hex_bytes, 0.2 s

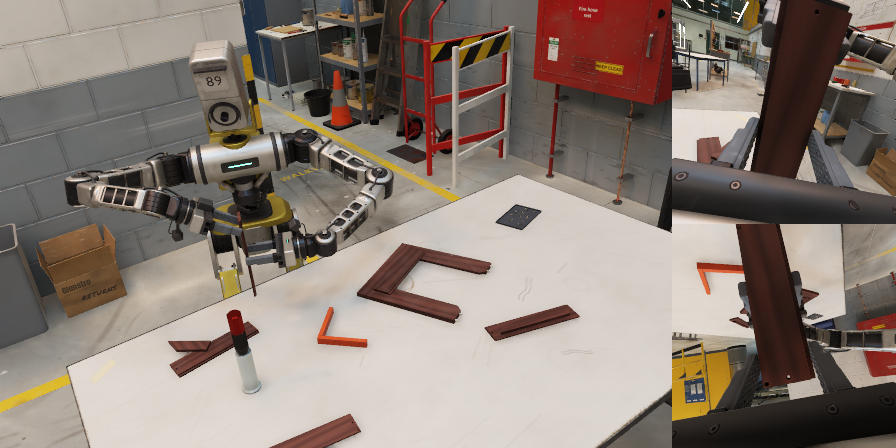R -338 692 1286, 84 50 19, -22 0 97, 57. L -319 787 1289, -99 -1 -13, -13 1 99, 57. Base. Camera 982, -5 49 87, 99 11 0

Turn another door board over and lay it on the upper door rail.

80080080080080080092A800800800800800800933800800800
